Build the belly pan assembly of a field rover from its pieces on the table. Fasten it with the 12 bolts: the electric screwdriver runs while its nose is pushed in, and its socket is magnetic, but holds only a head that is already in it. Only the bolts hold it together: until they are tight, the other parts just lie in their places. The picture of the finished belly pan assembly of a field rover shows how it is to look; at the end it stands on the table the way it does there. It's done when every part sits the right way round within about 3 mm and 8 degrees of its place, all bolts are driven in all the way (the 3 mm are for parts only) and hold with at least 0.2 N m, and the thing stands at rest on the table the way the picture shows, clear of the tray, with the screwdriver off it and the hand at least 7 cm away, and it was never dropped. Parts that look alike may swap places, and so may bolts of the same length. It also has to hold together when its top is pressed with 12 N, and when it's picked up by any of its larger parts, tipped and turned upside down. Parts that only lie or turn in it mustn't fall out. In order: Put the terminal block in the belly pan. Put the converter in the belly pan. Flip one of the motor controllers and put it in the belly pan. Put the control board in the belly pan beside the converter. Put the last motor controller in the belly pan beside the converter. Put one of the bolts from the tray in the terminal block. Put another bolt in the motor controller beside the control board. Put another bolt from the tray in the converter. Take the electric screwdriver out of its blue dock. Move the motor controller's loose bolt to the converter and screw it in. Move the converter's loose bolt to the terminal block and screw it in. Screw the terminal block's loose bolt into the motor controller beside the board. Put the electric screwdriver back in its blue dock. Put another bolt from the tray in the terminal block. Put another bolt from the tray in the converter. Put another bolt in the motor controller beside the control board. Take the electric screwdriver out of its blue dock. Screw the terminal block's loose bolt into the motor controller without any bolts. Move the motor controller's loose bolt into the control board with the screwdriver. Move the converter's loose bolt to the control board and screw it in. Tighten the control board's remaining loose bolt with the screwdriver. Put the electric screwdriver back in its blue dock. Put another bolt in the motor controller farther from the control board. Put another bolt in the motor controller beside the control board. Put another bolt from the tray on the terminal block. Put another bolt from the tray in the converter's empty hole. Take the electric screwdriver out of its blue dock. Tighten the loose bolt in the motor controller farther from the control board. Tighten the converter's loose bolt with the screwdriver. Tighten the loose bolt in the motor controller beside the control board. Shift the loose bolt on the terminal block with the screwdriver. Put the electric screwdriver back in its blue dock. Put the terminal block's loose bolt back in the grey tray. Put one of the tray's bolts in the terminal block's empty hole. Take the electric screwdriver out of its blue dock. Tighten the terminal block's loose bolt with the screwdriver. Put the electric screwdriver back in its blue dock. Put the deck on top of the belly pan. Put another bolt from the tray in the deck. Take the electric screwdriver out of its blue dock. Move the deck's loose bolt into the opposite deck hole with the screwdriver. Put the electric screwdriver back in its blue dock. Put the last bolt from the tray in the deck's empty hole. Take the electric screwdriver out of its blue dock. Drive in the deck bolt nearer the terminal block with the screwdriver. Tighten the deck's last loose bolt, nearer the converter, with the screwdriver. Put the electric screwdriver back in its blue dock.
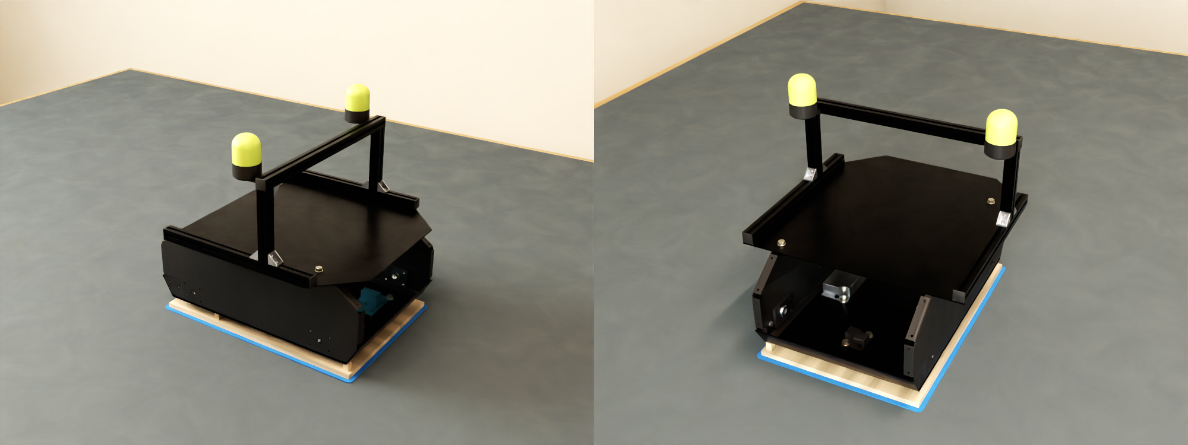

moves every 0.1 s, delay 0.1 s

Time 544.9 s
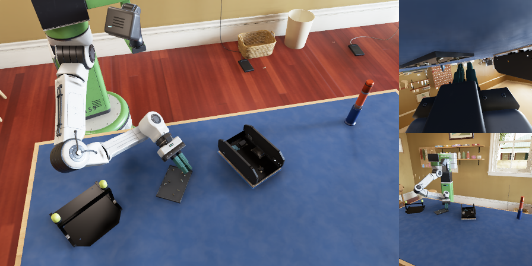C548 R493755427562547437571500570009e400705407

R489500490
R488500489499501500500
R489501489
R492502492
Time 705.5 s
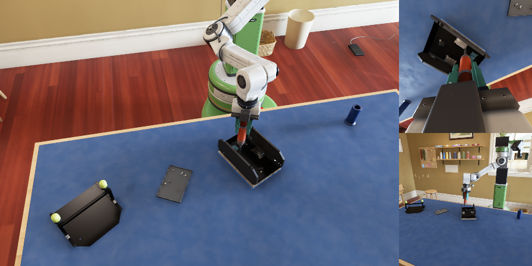C548 R543722449499600492401500516030e522677535

R501501511492500501500
R501502514490500501500
R501502513491499501500
R502502512491499501500e499513527
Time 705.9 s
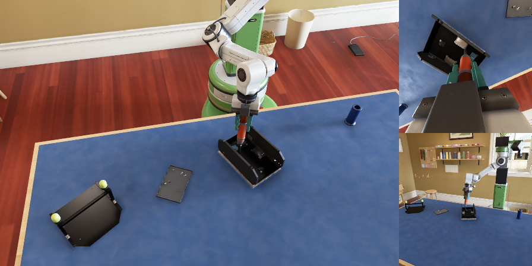C548 R544723454497598479401500515030e521684546

R501503512490500501500
R501503513490500501500
R501504513490500501500
R501505512490500500500
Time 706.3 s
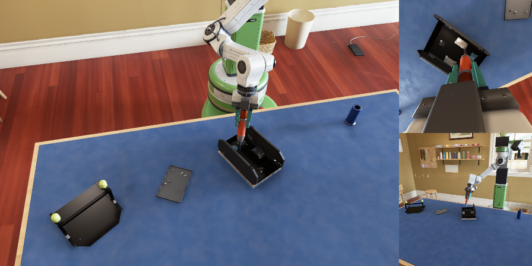C548 R544724459495593464401501515030e522691559

R502506512490500500500
R501507512491500501500
R501507511491500501500
R501506509493499500500
